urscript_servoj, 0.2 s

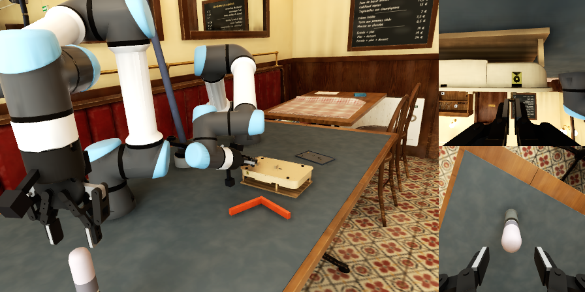R joints -51 3 104 107 90 12, 473 -719 994, -1 1 -100, -89 -45 1, 61. L joints 56 48 69 54 126 -17, 364 -23 854, 10 93 -36, -99 11 0, 6. Camera 913 -887 1257, -59 74 -32, 79 61 -6
servoj([-0.8953, 0.0494, 1.8139, 1.8612, 1.5678, 0.2088]) # right
rq_move(73) # right
servoj([0.9855, 0.8377, 1.2059, 0.9382, 2.2049, -0.2890]) # left
rq_move(237) # left

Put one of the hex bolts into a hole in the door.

rq_move(72) # right
servoj([0.9861, 0.8444, 1.2044, 0.9433, 2.2038, -0.2888]) # left
rq_move(254) # left
